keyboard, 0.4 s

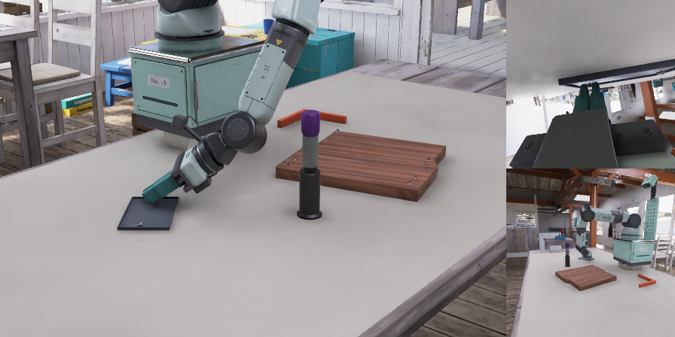R -208 561 1390, -83 56 3, -3 0 -100, 6. Camera 583, -1 34 94, 100 1 0

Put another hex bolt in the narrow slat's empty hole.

> a1 r20 s1 x6
